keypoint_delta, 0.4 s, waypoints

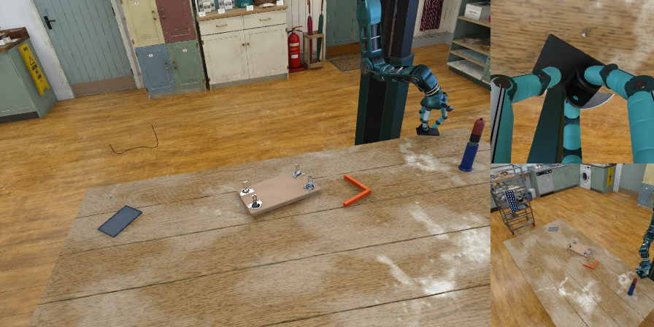R 730 778 1306, 1 100 0, -96 1 28, 31, tips 0 -23 152, 21 12 153, -21 12 153. Base. Camera 870, -6 56 82, 99 11 0

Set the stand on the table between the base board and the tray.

R501455500485501505513500497t500500500i478487488m523487488 B500500500
